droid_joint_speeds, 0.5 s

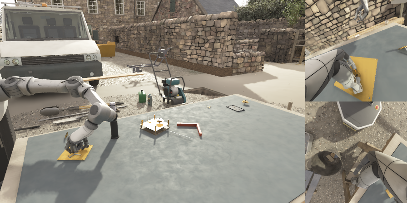R joints 115 27 -94 106 -98 63 120, 516 86 84, 88 -3 -48, -45 27 -85, 1, tips 16 38 134, 17 64 135, 7 47 80, -11 44 71. L joints 67 76 -87 52 -35 86 85, 593 500 7, -20 -3 -98, -21 98 1, 15, tips 16 -30 122, 18 -74 123, 7 -48 72, -11 -45 63. Torso joints 512. Base. Camera 1473 452 549, -83 44 -33, 47 88 -1

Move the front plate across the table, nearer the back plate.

[0.00, 0.00, 0.00, 0.01, 0.00, 0.00, 0.00, 0.99, 0.000, 0.000, 0.000, 0.000, 0.000, 0.000, 0.000, 0.000, 0.000, 0.000, 0.000, 0.000, 0.04, 0.02, 0.01, 0.01, -0.01, 0.04, 0.03, 1.00, 0.000, 0.000, 0.000, 0.000, 0.000, 0.000, 0.000, 0.000, 0.000, 0.000, 0.000, 0.000, 0.000, 0.000, 0.000, 0.000]
